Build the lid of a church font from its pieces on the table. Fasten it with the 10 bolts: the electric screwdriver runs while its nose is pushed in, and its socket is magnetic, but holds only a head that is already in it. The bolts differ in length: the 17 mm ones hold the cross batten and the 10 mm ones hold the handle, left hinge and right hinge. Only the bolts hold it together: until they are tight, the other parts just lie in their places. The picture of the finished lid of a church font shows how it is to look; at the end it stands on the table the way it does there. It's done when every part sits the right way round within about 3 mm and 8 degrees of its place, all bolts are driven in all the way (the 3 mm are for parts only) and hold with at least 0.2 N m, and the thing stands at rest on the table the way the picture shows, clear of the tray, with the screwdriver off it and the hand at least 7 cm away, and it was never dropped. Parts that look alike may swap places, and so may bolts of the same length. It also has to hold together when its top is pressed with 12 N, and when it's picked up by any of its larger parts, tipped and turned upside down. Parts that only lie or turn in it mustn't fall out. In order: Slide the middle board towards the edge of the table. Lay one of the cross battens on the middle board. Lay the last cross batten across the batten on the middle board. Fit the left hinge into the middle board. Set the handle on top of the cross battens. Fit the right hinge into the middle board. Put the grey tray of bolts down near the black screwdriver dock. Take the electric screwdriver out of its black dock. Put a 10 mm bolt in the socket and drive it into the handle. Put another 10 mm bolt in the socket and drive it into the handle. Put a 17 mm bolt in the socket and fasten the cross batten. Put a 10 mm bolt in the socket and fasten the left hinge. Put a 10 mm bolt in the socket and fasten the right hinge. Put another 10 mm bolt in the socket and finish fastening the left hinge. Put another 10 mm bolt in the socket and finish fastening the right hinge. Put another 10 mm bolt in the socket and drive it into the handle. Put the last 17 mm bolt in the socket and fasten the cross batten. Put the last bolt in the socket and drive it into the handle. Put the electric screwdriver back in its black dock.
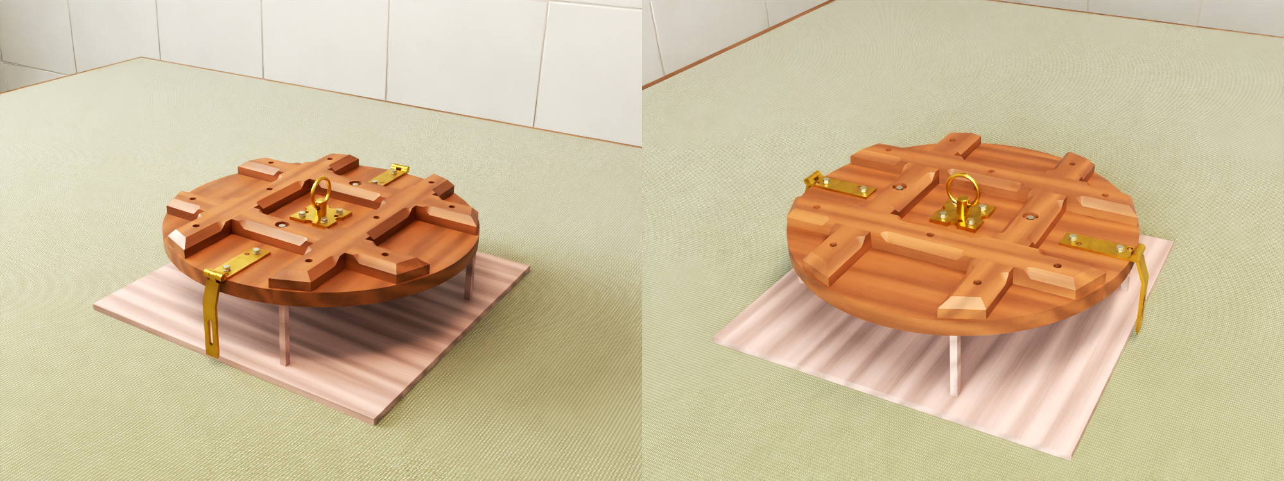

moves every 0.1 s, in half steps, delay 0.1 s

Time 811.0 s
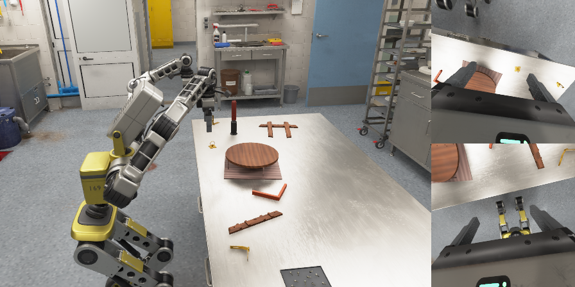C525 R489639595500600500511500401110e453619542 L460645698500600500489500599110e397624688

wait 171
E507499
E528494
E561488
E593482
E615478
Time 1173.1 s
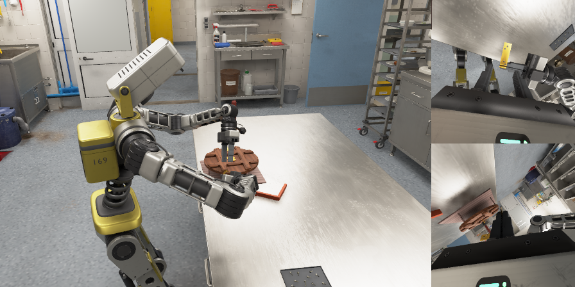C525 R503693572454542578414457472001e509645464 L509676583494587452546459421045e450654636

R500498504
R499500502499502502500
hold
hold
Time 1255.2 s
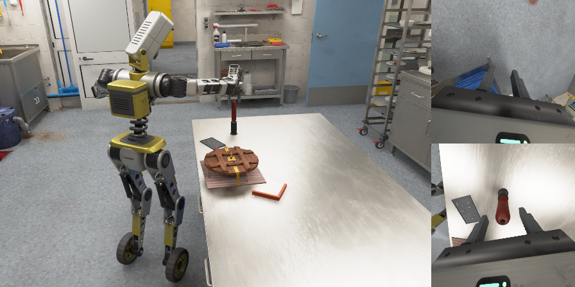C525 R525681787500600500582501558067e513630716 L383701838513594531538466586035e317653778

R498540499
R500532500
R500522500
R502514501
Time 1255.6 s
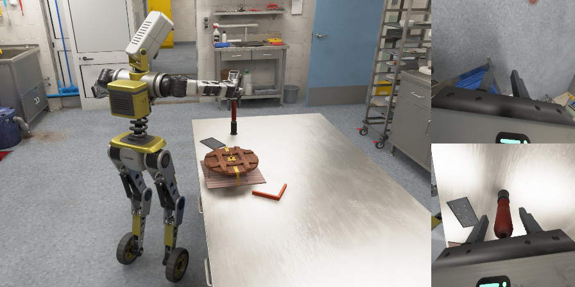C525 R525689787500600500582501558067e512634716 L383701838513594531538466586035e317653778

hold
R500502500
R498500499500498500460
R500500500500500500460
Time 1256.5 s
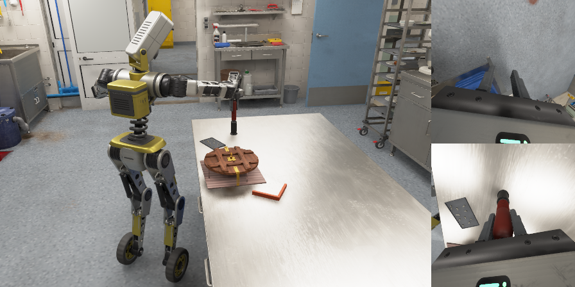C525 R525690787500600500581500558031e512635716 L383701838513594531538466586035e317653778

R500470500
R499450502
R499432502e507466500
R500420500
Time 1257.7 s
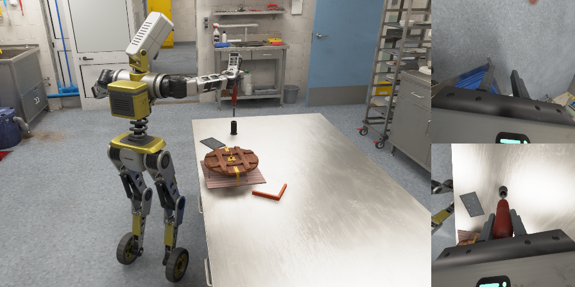C525 R525661787500600500581500558031e513622717 L383701838513594531538466586035e317653779

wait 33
R501498498 B500500497
R506498492500502500500 L509500501500502500500 B500500490
R515498479500504500500 L523500502500506500500 B500500480
R523498467500506500500 L537498499500508500500 B500500470
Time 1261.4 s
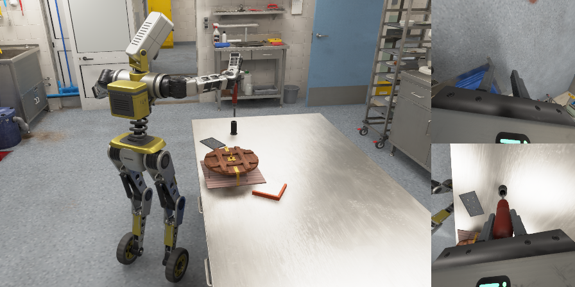C525 R527661785500600500582500557031e514622715 L385701838514594531540466585035e319653780

R527498460500508500500 L544498499500508500500 B500500461
R526498460500508500500 L543500499500508500500 B500500453
R522496460502508501500 L542500497500508500500 B500500445
R517498461500508500500 L540498495500506500500 B500500438
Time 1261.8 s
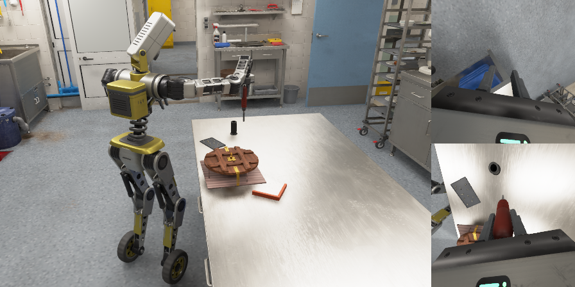C525 R542661761500600500590500543031e520623695 L411701838519594528554466577035e336655789

R514498462500508500500e510496467 L538498492500506500500 B500500432
R512498468500506500500 L532500492502506501500 B500500427
R509496471500504500500 L524500492503506499500 B500500423
R503498476500504500500 L519500491501504498500 B500500421
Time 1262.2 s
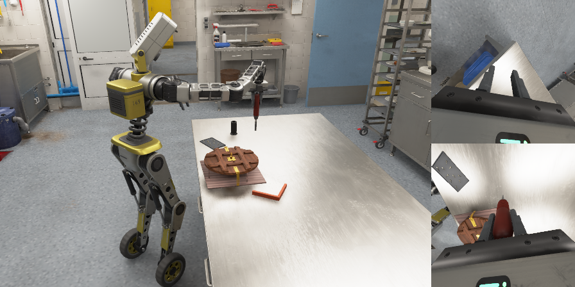C525 R556661722500600500598500518031e520623662 L449701829525594523571466561035e365656799

R500496482500504500500 L514498493500504500500 B500500419
R500496488 L511498494 B500500418
R499498492 B500500419
R498498498 B500500421
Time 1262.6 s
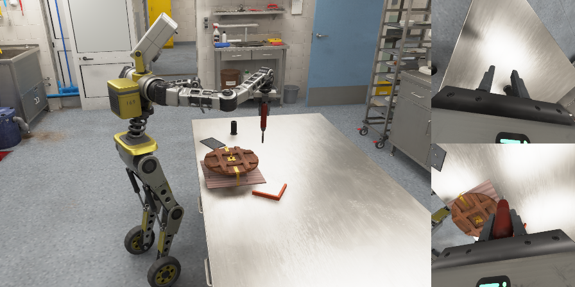C525 R560661678500600500600500492031e509624629 L485701810530594515585466540035e396656802

R500496506 L494500504 B500500424
R503496512 L490500507500498498500 B500500428
R504498518500498500500 L487500512500496498500 B500500434
R504498524500496500500 L487500517500496500500 B500500440
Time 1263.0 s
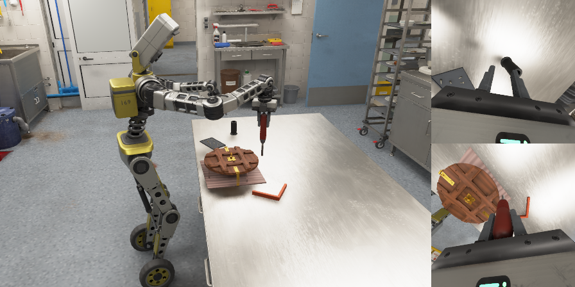C525 R554661642500600500595500469031e494624606 L510701787533594508592466520035e422656800

R508498529500494500500 L484500520500496500500 B500500446
R510496530500494500500 L480500526500494500500 B500500454
R513496536500492500500 L480500529498492501500 B500500463
R516498539500492500500 L478500533498492501500 B500500472
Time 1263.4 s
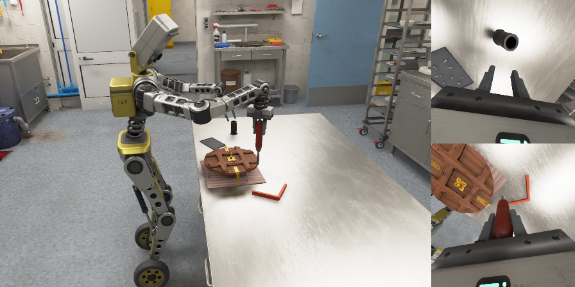C525 R547661622500600501590500457031e482623595 L522701771534594504594466508035e437656797

R516498543500492500500 L477500534500492500500 B500500481
R518498545499492498500 L474500536500492500500 B500500491
R519496546499492498500 L474500537500492500500
R514496539500494500500 L479500533500494500500
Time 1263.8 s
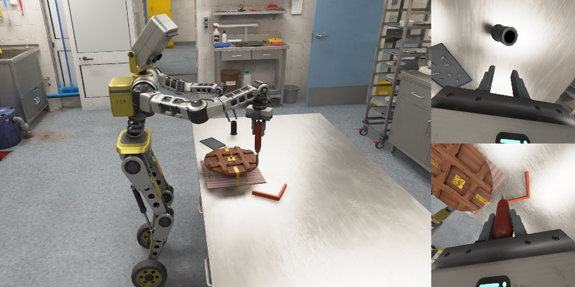C525 R546661621500600501590500457031e480623597 L523700771534594503594466508035e438655799

R508498525500496500500 L487500521500496500500
R504498509 L493500509
R502498504500498500500 L494500502
hold
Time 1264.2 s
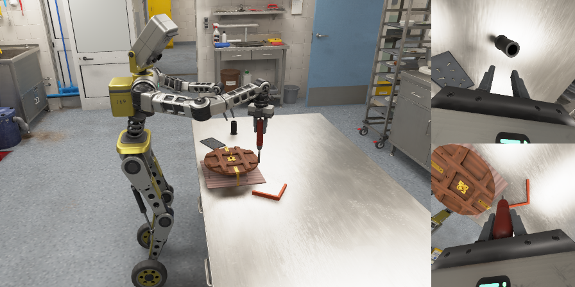C525 R549661627500600500592500460031e483622602 L519701776534594505593466511035e434654801

hold
R500498500
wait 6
E503501
E521512
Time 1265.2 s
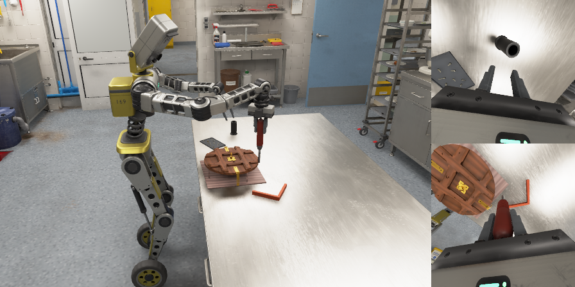C525 R549661628500600500592500461031e483622602 L519701776534594505593466511035e434654802

E552530
E584549
E603560
E603560
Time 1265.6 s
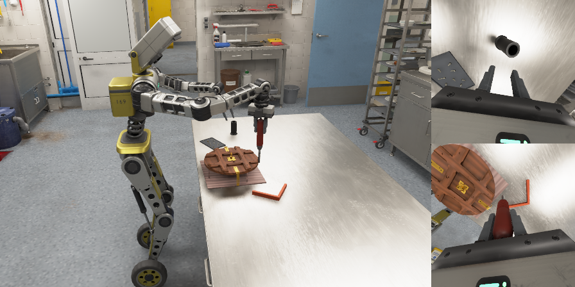C525 R549661628500600500592500461031e483622602 L519701776534594505593466511035e434654802

E581547
hold
hold
hold
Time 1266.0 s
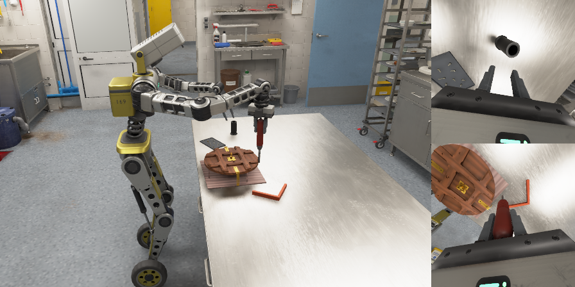C525 R549661628500600500592500461031e483622602 L519701776534594505593466511035e434654802

hold
hold
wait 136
R497496504 L496502497500500500496
R492490511 L490510488499498504500
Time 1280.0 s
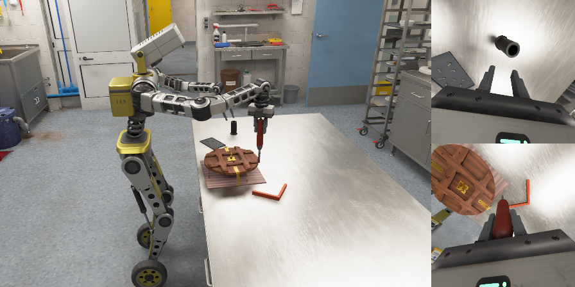C525 R549661628500600500592500461031e483622602 L519701776534594505593466511035e434654802

R483486527 L480522474499498508494
R471486552 L467536456498496514500
R459488572 L455544443495494517494
R450490585e503496505 L448548436495494519500
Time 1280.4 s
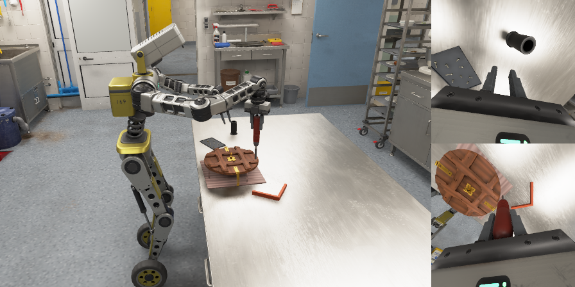C525 R544659636500600500592500461031e483623602 L514706769526596504595473514020e434656800

R447492592 L447548434497494520494e506528477
R449490595e509480520 L449548434497494520500
R451488595 L450548436497494520495
R449494593e512484533 L450550438497494520500
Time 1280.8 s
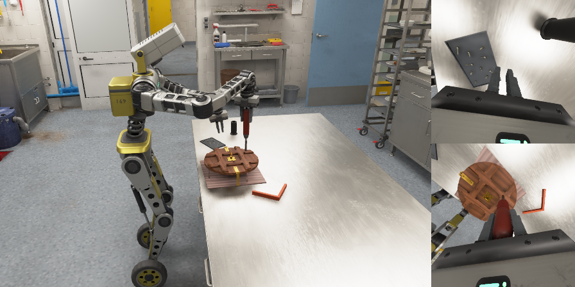C525 R532657658500600500592500461031e485620606 L501718753510599502598490519008e436662793

R449496593e512476537 L457542446497496518500e507534473
R447490594 L470528460498496512500
R445490594 L482516476499498508500
R447486594 L494504491
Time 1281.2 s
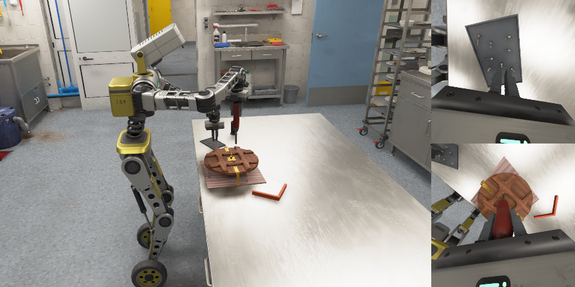C525 R522656676500600500592500461031e487618613 L494725745501600500597499522008e437668789

R447490592e511490563
R447492592
R450496589
R453500583
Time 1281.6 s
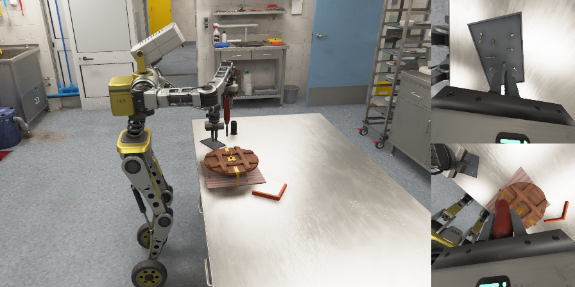C525 R510655696500600500592500461031e489616626 L494725744500600500598500522008e437667788

R460502568
R472504546
R488506524
R496504509
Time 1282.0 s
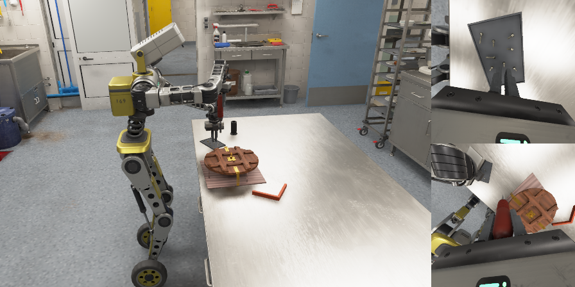C525 R503656708500600500592500461031e489616639 L494725744500600500598500522008e437667788

hold
R500498500
hold
hold
R500498500
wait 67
L500500500500498500500
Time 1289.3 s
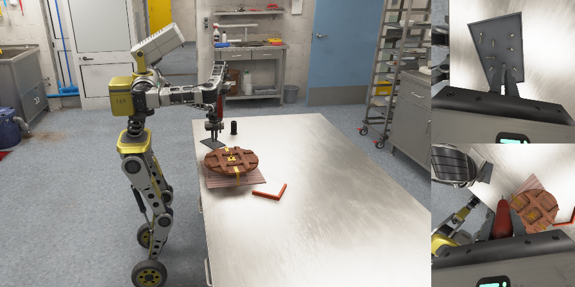C525 R503656709500600500592500461031e489617640 L494725744500600500598500522008e437667788

L500504500500490500500
L500510500500478500500
L502516502500470500500
L502520502500466500500
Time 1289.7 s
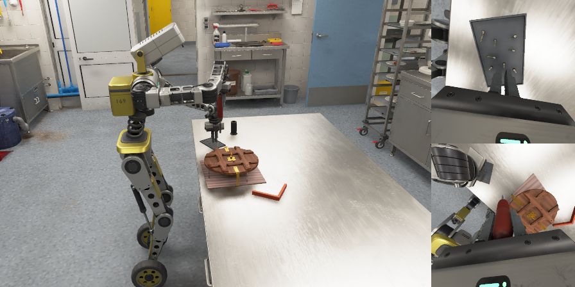C525 R503656709500600500592500461031e489617640 L494727744500600500594500533008e437668788

L502518502500476500500
L500514502500490500500
L500510500
L500506498
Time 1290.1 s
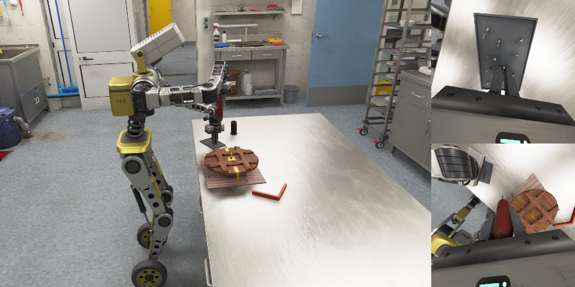C525 R503656709500600500592500461031e489617640 L494730745500600500589500546008e436670786

hold
L500502500500500500492
hold
hold
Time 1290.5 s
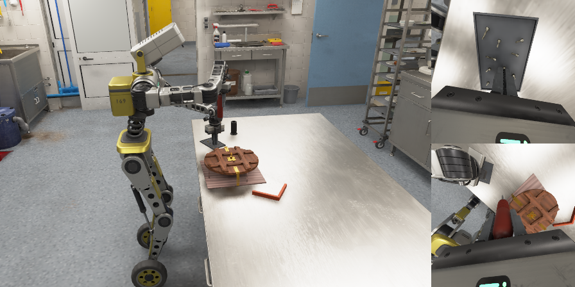C525 R503656709500600500592500461031e489617640 L494730745500600500589500546001e436670786

hold
L500502500
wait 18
L500498500
L500492500
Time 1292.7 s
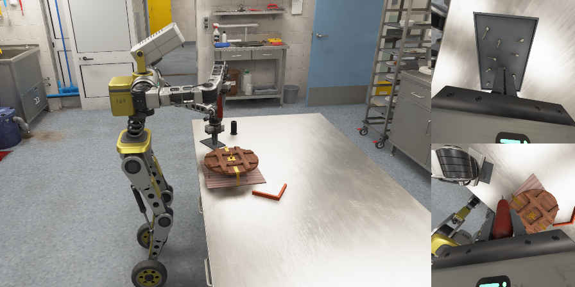C525 R503656709500600500592500461031e489617640 L494730744500600500589500546002e436670786

L500474500498502498500
L500456498496506497500
L503454492492522497500
L505464483485542491500
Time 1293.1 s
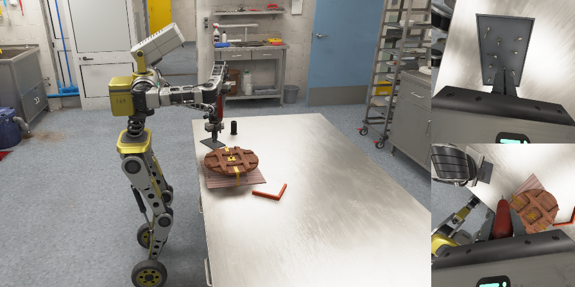C525 R503656709500600500592500461031e489617640 L494725744501600499590500544002e436669788

L507474475478560486500
L507484473475570483500
L507488471473574483500
L506490468471574481500
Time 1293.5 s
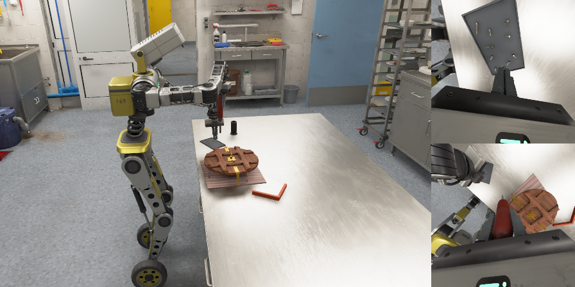C525 R503656709500600500592500461031e489617640 L496719740506598483600494505002e434666792

L508488469472574475500
L507488471473572469500
L507488471474570461500
L507488471475568457500
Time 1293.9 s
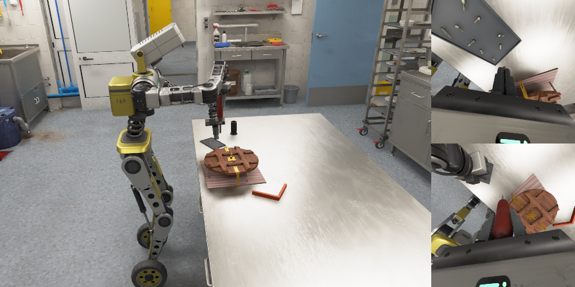C525 R503656709500600500592500461031e489617640 L497717733508591459586473456002e432665794

L507486471475566455500
L507486473475564455500
L505488472477562449500
L505486472478558443500
